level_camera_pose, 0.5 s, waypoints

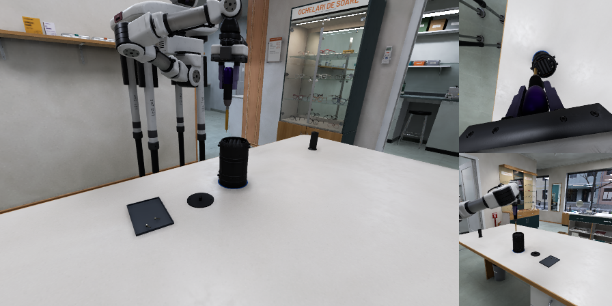R -3 29 754, -1 100 0, 94 1 -33, 35. Base. Camera 377, 1 34 94, 100 -3 0
R499507438499600500594501467035 B500500500

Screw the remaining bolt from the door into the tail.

R499510439499600500594501467000
